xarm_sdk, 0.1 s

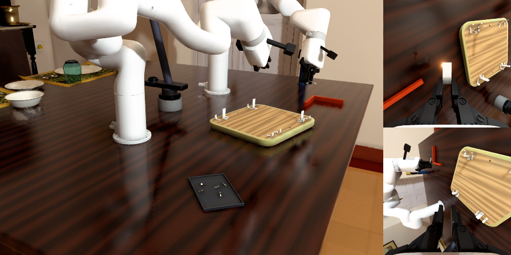R 421 -112 252, 0 80 -60, 0 -60 -80, 14. L 488 252 134, 1 -49 -87, -48 -77 43, 14. Camera 766 -1201 454, -45 82 -35, 88 48 0
right.set_servo_cartesian([420.6, -111.5, 252.2, -126.6, 0.0, 0.2])
right.set_gripper_position(134)
left.set_servo_cartesian([488.0, 252.4, 133.6, 153.7, -14.2, -25.0])
left.set_gripper_position(132)

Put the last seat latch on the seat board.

right.set_servo_cartesian([421.3, -88.4, 252.0, -125.3, -0.4, -0.3])
left.set_servo_cartesian([474.2, 200.2, 146.7, 151.8, -24.1, -36.9])
left.set_gripper_position(1)
